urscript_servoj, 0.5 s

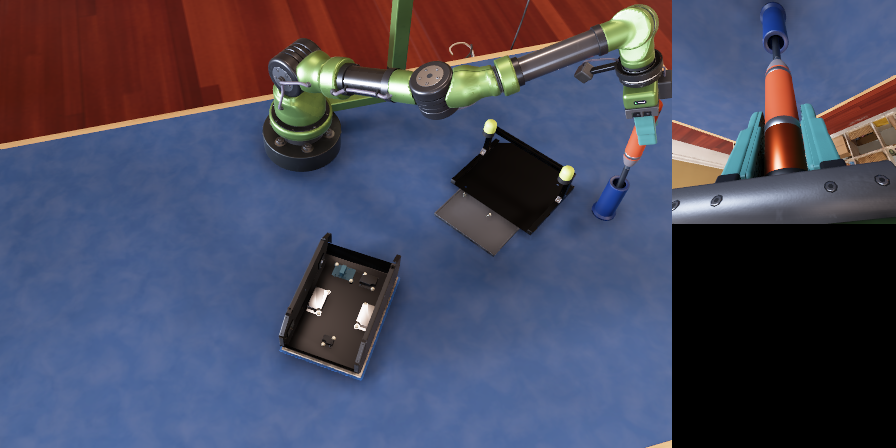R joints -35 72 105 45 -131 108 -12, 338 549 243, 22 37 -90, -85 52 1, 34. Camera 962 -178 1086, -55 15 -82, 26 97 0
servoj([-0.6038, 1.2595, 1.8251, 0.7884, -2.2948, 1.8820, -0.2085])
rq_move(162)

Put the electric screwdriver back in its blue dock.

servoj([-0.6718, 1.3100, 1.7571, 0.6652, -2.2600, 1.8587, -0.2604])
rq_move(188)
